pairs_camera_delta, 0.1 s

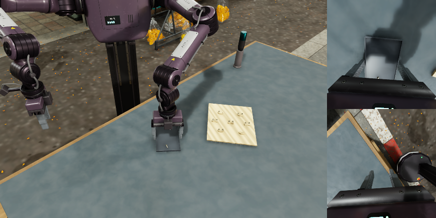R -422 43 923, 1 77 64, -23 -62 75, 44. L 16 110 1060, 1 77 63, 100 -4 4, 96. Base. Camera 772, -1 -77 -64

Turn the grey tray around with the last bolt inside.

R: position x=+0 y=-1 z=+0 rotation rx=-0.1 ry=+0.0 rz=+0.0 | L: position x=+0 y=-4 z=-4 rotation rx=+0.1 ry=+3.9 rz=+3.2 grip=-10 | base forward=+0 left=+0 turn_left=+0.0
